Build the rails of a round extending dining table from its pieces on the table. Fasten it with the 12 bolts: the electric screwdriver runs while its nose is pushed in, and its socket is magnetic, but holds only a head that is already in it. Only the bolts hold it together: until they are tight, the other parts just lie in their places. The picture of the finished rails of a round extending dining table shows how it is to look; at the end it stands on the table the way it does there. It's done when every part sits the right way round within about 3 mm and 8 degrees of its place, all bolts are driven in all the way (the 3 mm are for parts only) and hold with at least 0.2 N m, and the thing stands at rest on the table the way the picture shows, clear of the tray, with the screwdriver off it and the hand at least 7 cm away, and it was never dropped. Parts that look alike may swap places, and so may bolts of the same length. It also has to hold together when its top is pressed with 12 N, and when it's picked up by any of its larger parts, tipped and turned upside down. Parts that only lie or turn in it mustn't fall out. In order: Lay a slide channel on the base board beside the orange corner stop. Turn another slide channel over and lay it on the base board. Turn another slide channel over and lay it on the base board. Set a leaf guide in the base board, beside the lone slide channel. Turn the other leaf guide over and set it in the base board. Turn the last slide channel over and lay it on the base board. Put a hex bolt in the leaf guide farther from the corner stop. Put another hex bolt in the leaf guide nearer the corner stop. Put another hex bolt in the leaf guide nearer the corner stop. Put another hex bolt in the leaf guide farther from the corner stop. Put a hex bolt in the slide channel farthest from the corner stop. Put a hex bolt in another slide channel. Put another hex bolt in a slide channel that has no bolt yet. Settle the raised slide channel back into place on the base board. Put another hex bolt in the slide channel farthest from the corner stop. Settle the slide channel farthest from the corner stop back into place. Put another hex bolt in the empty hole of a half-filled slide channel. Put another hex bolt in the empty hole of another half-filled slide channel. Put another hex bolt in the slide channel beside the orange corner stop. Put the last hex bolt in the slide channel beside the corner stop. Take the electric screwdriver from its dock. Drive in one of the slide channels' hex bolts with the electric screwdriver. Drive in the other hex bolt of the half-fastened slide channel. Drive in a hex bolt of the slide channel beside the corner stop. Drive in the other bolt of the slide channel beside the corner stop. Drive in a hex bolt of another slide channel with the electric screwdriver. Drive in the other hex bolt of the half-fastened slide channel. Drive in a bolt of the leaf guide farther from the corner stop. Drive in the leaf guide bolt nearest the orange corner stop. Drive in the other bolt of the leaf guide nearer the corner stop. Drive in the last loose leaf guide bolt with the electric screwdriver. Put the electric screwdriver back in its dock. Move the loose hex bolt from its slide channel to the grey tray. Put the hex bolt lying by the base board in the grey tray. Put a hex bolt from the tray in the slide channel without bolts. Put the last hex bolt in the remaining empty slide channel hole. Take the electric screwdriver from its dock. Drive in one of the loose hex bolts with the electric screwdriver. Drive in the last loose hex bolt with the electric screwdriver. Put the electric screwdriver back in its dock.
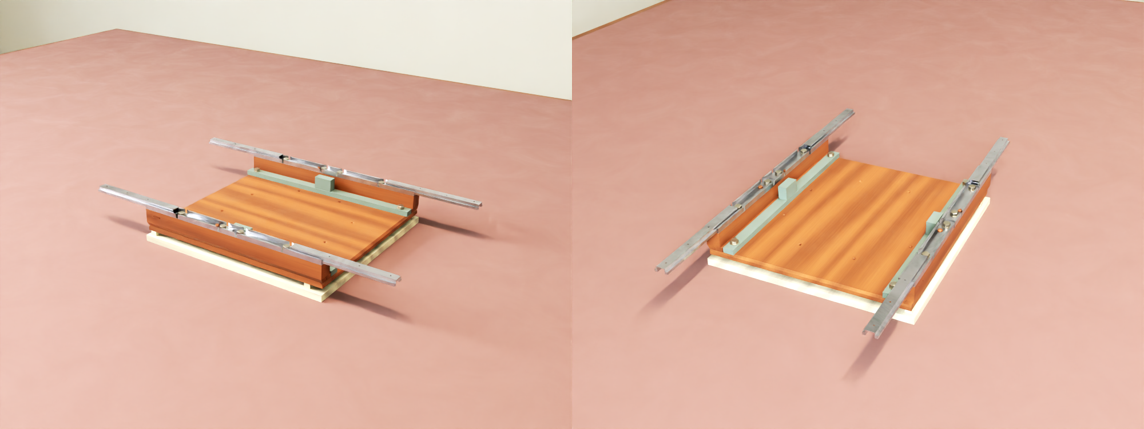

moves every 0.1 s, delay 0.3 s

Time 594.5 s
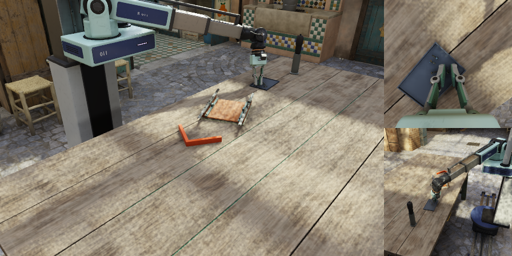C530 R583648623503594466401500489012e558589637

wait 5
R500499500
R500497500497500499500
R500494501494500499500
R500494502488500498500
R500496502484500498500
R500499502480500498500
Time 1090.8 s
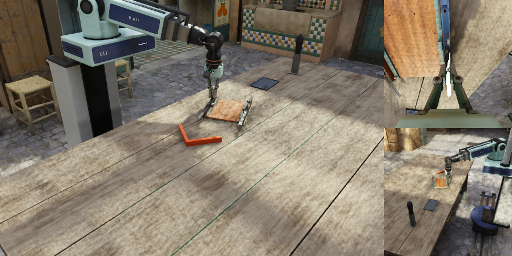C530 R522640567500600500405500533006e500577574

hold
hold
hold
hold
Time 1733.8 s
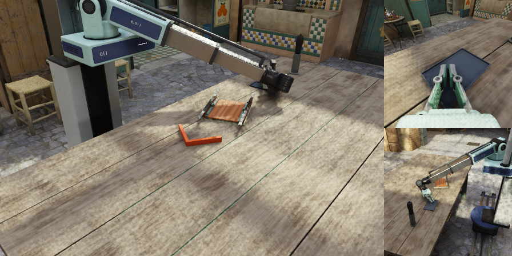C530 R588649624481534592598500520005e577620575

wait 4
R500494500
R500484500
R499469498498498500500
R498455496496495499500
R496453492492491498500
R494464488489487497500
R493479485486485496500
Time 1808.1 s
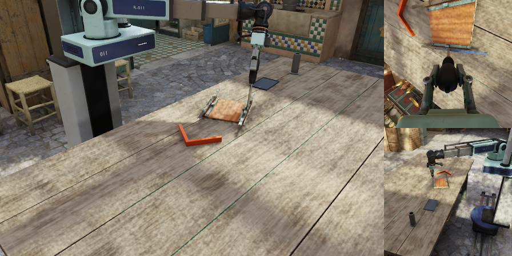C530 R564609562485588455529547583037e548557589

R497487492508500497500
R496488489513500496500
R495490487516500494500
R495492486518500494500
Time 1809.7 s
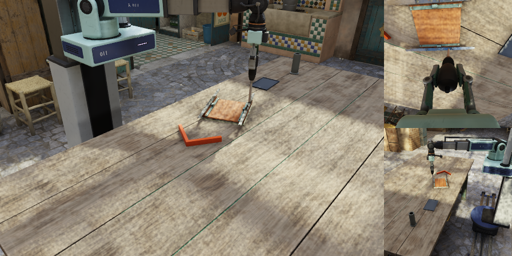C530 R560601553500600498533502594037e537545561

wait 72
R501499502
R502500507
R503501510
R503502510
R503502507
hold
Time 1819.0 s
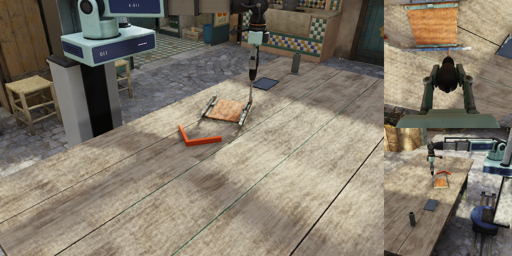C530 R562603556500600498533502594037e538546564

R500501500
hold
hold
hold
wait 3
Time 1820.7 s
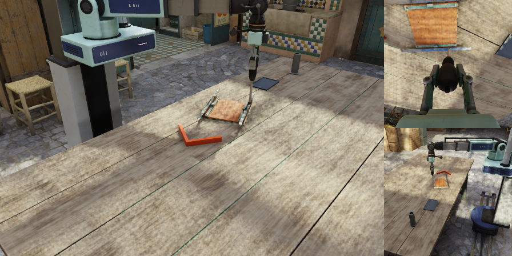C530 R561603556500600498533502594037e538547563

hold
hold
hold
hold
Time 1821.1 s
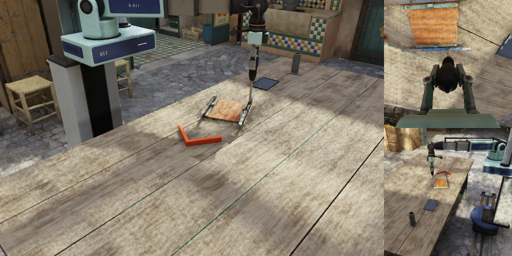C530 R561603556500600498533502594037e538547563

hold
R500500500
R500503501
R500505500
R500507500
hold
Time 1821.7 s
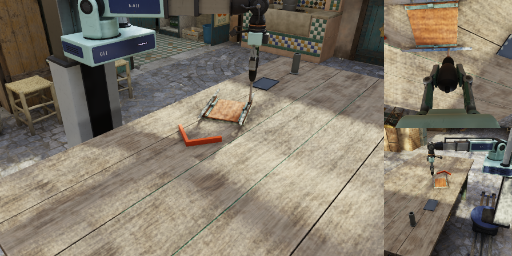C530 R561603556500600498533502594037e538547563

hold
hold
hold
R500504500
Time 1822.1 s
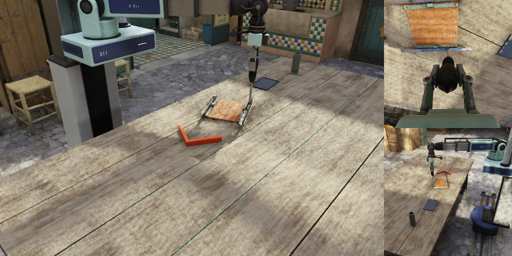C530 R561604556500600498533502594037e538548563

hold
R500505500
hold
hold
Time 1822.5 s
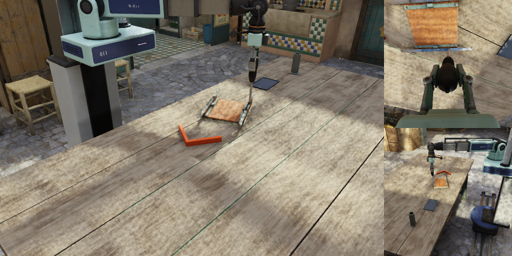C530 R561604556500600498533502594037e538548563

hold
hold
R500504500
R500505500
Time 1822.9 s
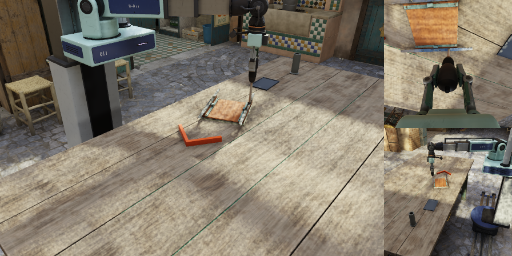C530 R561605556500600498533502594037e538548563

hold
hold
hold
hold
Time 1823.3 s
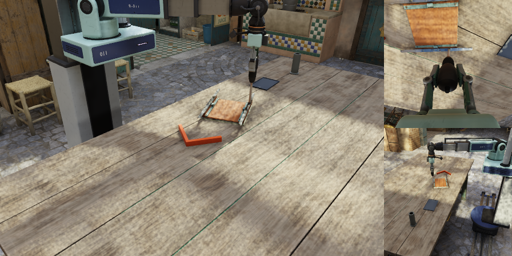C530 R561605556500600498533502594037e538548563

hold
hold
hold
hold
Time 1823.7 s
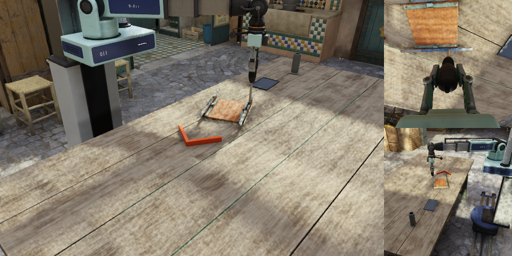C530 R561605556500600498533502594037e538549563

hold
hold
hold
hold
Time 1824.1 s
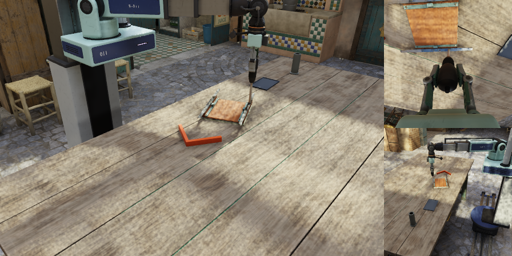C530 R561605556500600498533502594037e538549563

hold
hold
hold
R500504500
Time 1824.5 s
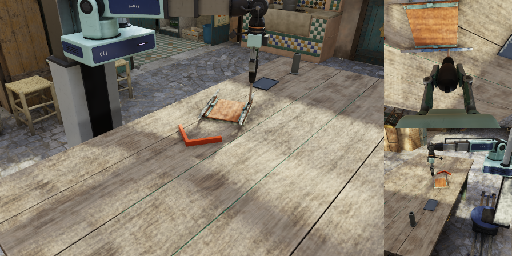C530 R561605556500600498533502594037e538549563

R500505500
hold
hold
hold
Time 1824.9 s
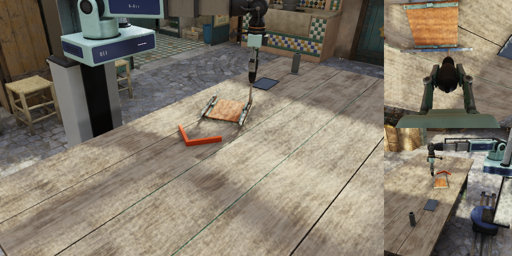C530 R561605556500600498533502594037e538549563

hold
hold
R500504500
R500505500
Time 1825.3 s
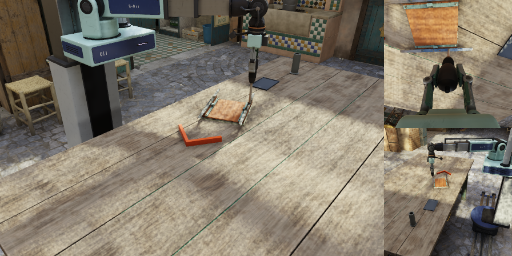C530 R561605556500600498533502594037e538549563

hold
hold
hold
hold
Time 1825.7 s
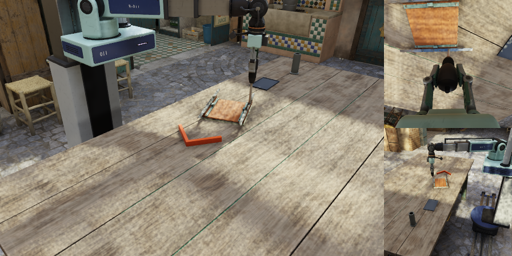C530 R561606556500600498532502595037e538549563

hold
hold
hold
hold
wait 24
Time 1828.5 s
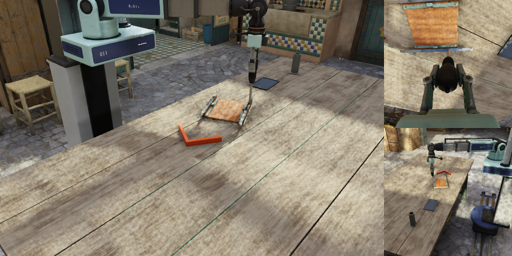C530 R561606556500600498533502594037e538549563

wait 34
R500504500
R500502498502500500500
R499500495504500499500
R496499489508500498500
R494500483512500496500
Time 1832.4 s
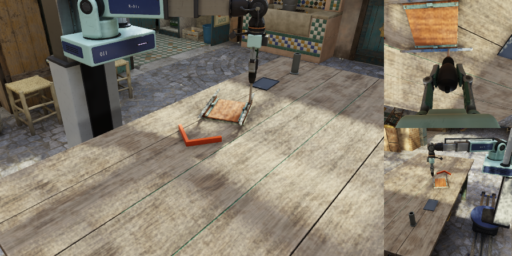C530 R561606556500600498533502594037e538549563

R492502477516500495500
R491504474519500494500
R491506473519500494500
R491508474519500494500
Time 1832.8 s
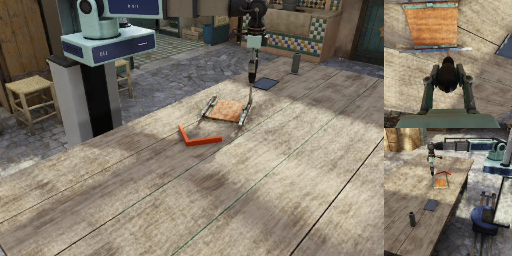C530 R560605553502600505533495594037e536548557

R492509477517500494500
R492509479516500494500
R494507485512500496500
R496504490
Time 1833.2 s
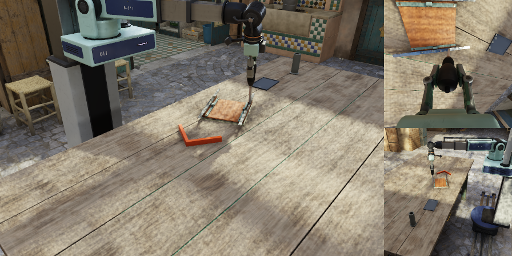C530 R557606543510595529532469590037e529553536

R498500495503500499500
R499496499
R502490504498500501500
R506485510495500502500
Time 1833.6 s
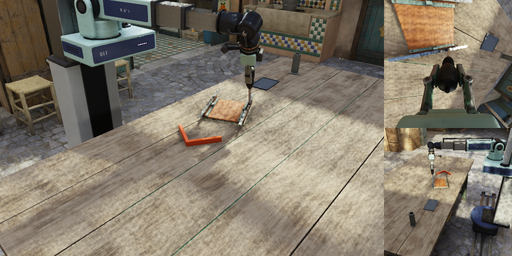C530 R555609538514590541530457585037e526556528

R513479523492500503500
R521476534489500503500
R528472543488501504500
R531472548488501504500
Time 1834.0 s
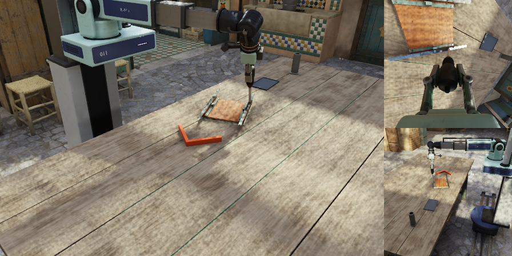C530 R556606539514591540530458586037e527554529

R533470549488501504500
R533470550488501504500
R534470550488501504500
R533471551488501504500
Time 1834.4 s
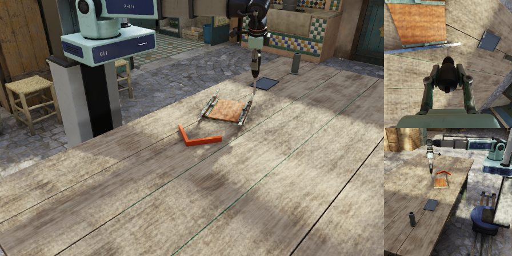C530 R564598551510596527532471590037e536545545

R533474551489501504500
R533476553490501504500
R535480553491501503500
R536483554493500503500
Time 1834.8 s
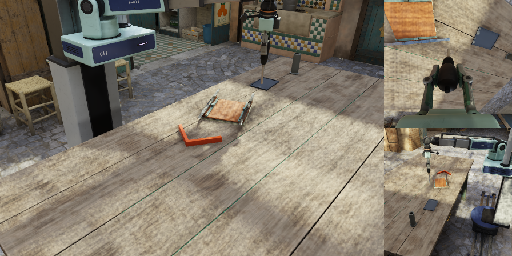C530 R575589568505599513534486593037e548535566

R537487554494500502500
R537490555496501501500
R537494556
R538497557
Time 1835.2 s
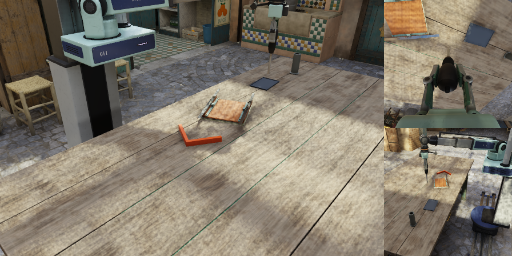C530 R586582585501600502536498593037e561528586

R538499557
R538500557
R537500556500501500500
R536499556
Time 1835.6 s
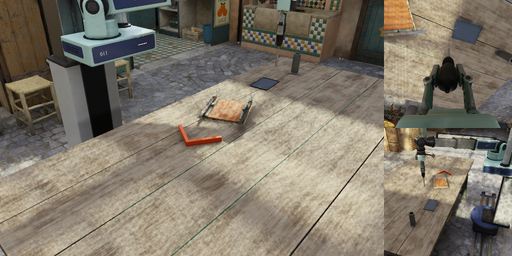C530 R598580603499600498536502593037e574526604

R536500556
R536500556
R537501556501501500500
R537501556
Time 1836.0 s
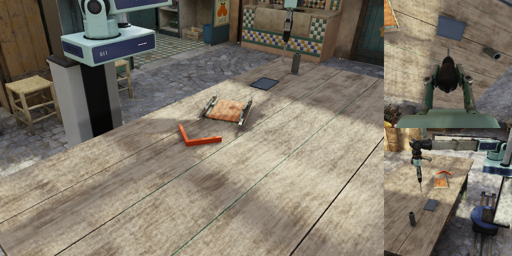C530 R611580622499600498537502593037e587526620

R537501555
R537500556500501499500
R535500553
R532500550
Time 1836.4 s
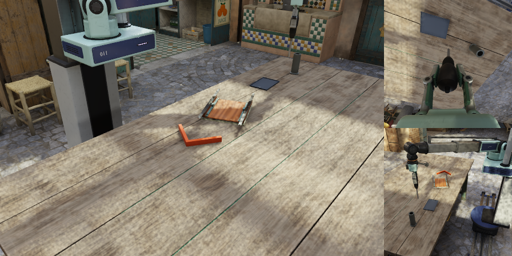C530 R623580640499600498538502593037e600526637

R527500542
R522499535
R517498526
R512498519500501500500
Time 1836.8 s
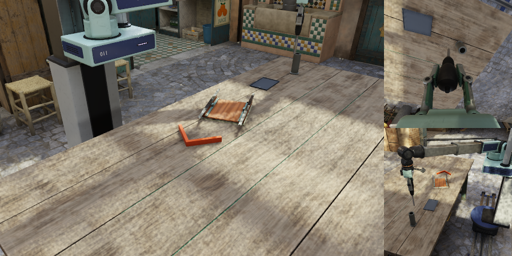C530 R635581658499600498539502592037e612526653

R507499512
hold
hold
hold
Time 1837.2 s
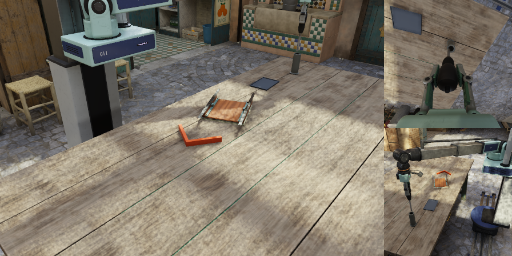C530 R641581668500600498539502592037e618526662

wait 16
R500506500
R500516500
R500530500
R500542500
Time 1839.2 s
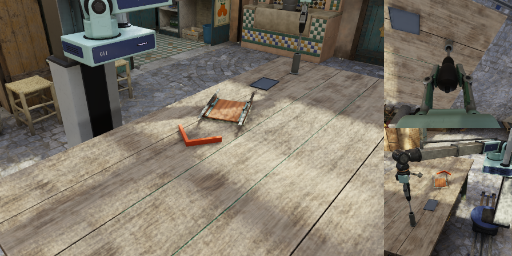C530 R642581669499600498540502592037e619527664

R500547500
R500545500
R500538500
R500530500
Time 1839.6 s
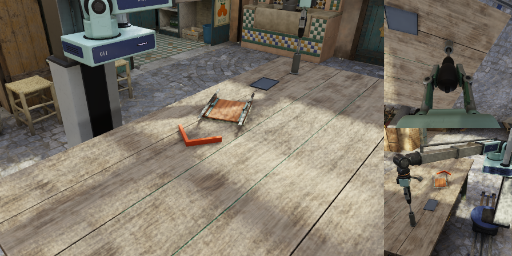C530 R642589669499600498540502592037e619534664

R500524500
R500519500
R500514500
R499510500
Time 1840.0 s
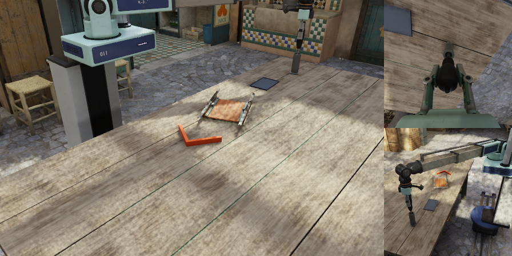C530 R642603669499600498540502592037e619546664

R499508500
R500506501
R500504501
hold
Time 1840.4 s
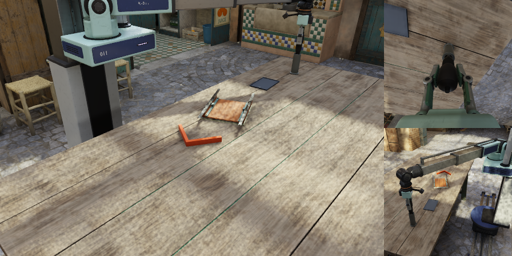C530 R642609669499600498540502592037e619552664

R500500500
hold
hold
hold
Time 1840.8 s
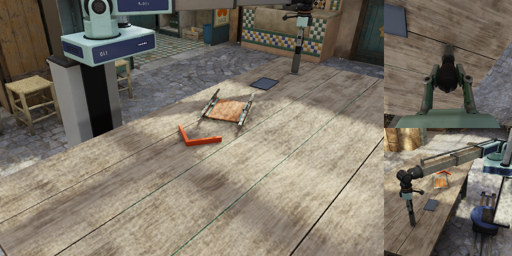C530 R642611670499600498540502592037e619553664

hold
R500500500500500500523
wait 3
R500498500
R500490500
